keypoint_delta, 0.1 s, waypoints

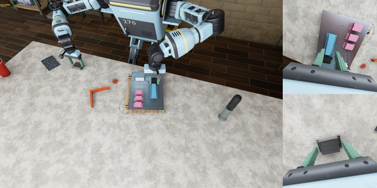R -509 826 899, 0 100 0, -96 0 29, 80. L 52 719 614, 0 100 -1, -100 0 4, 34. Base. Camera 857, -3 81 59, 100 3 0

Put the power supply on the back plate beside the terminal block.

R501514501500499499500499499 L500500500505500500496500500 B500500500
